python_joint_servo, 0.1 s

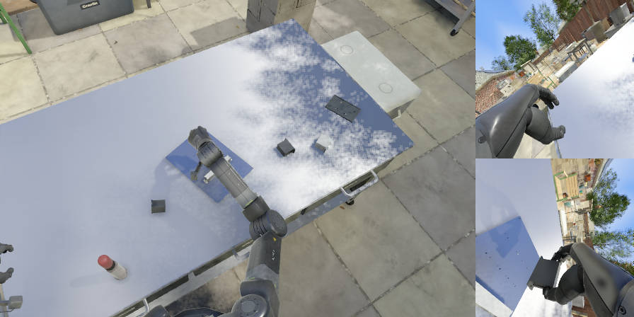R joints 54 39 -30 77 26 -61 -19, 677 -411 141, 30 -53 -80, 91 41 6, 49, tips 16 13 124, 24 77 125, 7 78 125, -10 43 56, -22 42 51. L joints 69 78 -58 122 54 -46 40, 516 290 256, 41 -11 -91, -87 24 -43, 43, tips 14 -18 124, 24 -76 125, 7 -76 125, -10 -40 66, -21 -39 60. Torso joints 252. Base. Camera 23 -128 1244, 41 -28 -87, -50 -87 4
right.servo_j([0.940, 0.675, -0.524, 1.337, 0.458, -1.067, -0.340])
right.gripper.move(0.049)
right.move_thumb(0.016, 0.013, 0.124)
right.move_index(0.024, 0.077, 0.125)
right.move_middle(0.007, 0.078, 0.125)
right.move_ring(-0.010, 0.043, 0.056)
right.move_little(-0.022, 0.042, 0.051)
left.servo_j([1.206, 1.354, -1.010, 2.132, 0.937, -0.800, 0.706])
left.gripper.move(0.043)
left.move_thumb(0.014, -0.018, 0.124)
left.move_index(0.024, -0.076, 0.125)
left.move_middle(0.007, -0.076, 0.125)
left.move_ring(-0.010, -0.040, 0.066)
left.move_little(-0.021, -0.039, 0.060)
torso.move(0.252)
base.move(0.000, 0.000, 0.000)

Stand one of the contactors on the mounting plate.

right.servo_j([0.976, 0.602, -0.592, 1.151, 0.219, -0.977, -0.286])
right.gripper.move(0.035)
right.move_thumb(0.016, 0.028, 0.122)
right.move_index(0.023, 0.070, 0.124)
right.move_middle(0.006, 0.070, 0.124)
right.move_ring(-0.011, 0.043, 0.056)
right.move_little(-0.021, 0.041, 0.051)
left.servo_j([1.206, 1.355, -1.010, 2.133, 0.939, -0.799, 0.705])
left.move_index(0.024, -0.075, 0.125)
left.move_little(-0.022, -0.039, 0.060)
